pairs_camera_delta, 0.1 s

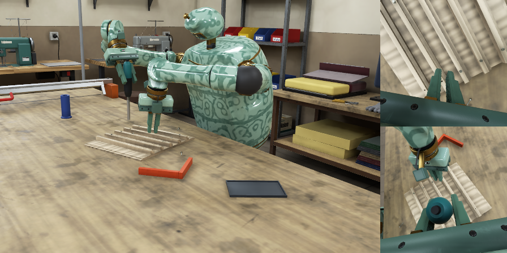R -217 -166 1398, 34 90 -26, -81 14 -57, 30. L -129 8 1352, -15 90 41, 97 4 25, 11. Base. Camera 439, 2 -96 -26

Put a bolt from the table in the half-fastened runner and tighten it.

R: position x=+0 y=+0 z=+0 grip=-28 | L: position x=+47 y=+12 z=-19 rotation rx=-16.2 ry=+3.8 rz=-3.9 | base forward=+0 left=+0 turn_left=+0.0
